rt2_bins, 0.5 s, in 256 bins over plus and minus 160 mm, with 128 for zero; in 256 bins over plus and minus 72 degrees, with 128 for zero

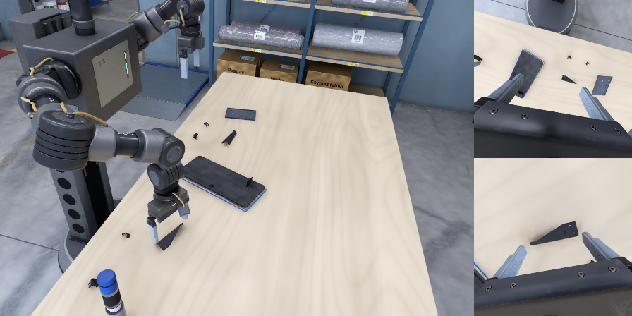R 471 -347 804, 0 0 -100, -38 -93 0, 110. L 373 104 1113, 0 0 -100, 0 100 0, 110. Base. Camera 796 -983 1575, -17 79 -59, 97 25 6

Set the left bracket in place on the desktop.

0 128 128 124 128 128 128 0 128 128 128 128 128 128 0 128 128 128
